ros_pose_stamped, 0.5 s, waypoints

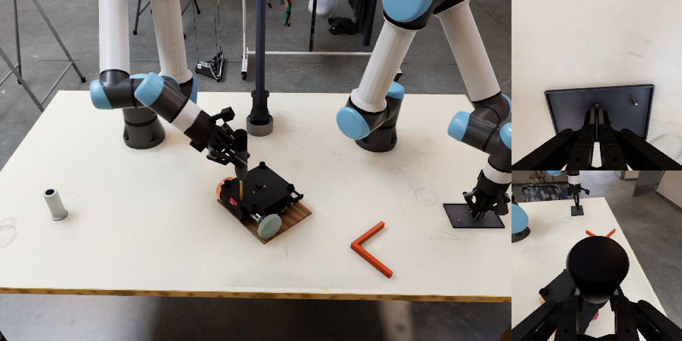R 472 -47 245, 14 77 -63, 98 -17 1, 33. L 446 643 29, -3 1 -100, -5 -100 -1, 2. Camera 1334 13 937, -76 -2 -65, -2 100 0
right_pose: {position: {x: 0.4724, y: -0.0469, z: 0.2449}, orientation: {x: -0.690, y: -0.581, z: -0.334, w: 0.275}}
right_gripper: {position: 0.0329}
left_pose: {position: {x: 0.4457, y: 0.6428, z: 0.0285}, orientation: {x: -1.000, y: 0.025, z: 0.015, w: 0.003}}
left_gripper: {position: 0.0018}

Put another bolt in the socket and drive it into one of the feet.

right_pose: {position: {x: 0.4724, y: -0.0469, z: 0.2380}, orientation: {x: -0.691, y: -0.580, z: -0.332, w: 0.275}}
right_gripper: {position: 0.0232}
left_pose: {position: {x: 0.4456, y: 0.6428, z: 0.0273}, orientation: {x: -1.000, y: 0.025, z: 0.016, w: 0.003}}
left_gripper: {position: 0.0001}
